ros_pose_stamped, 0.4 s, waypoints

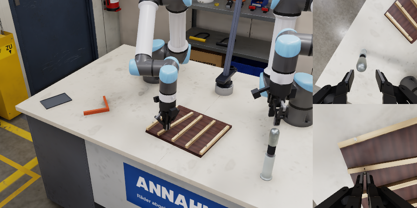R 508 -67 57, -2 -5 -100, -92 39 0, 6. L 536 404 290, 0 0 -100, -81 -58 0, 52. Camera 1658 631 1026, -71 -46 -54, -54 84 -2
right_pose: {position: {x: 0.5078, y: -0.0673, z: 0.0575}, orientation: {x: 0.551, y: -0.834, z: 0.014, w: 0.024}}
right_gripper: {position: 0.0057}
left_pose: {position: {x: 0.5359, y: 0.4039, z: 0.2900}, orientation: {x: 0.890, y: -0.456, z: -0.001, w: 0.002}}
left_gripper: {position: 0.0516}

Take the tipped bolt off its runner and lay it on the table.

right_pose: {position: {x: 0.5025, y: -0.1025, z: 0.0949}, orientation: {x: 0.555, y: -0.831, z: -0.020, w: -0.026}}
right_gripper: {position: 0.0000}
left_pose: {position: {x: 0.5176, y: 0.3172, z: 0.2698}, orientation: {x: 0.918, y: -0.397, z: -0.003, w: 0.001}}
left_gripper: {position: 0.0421}
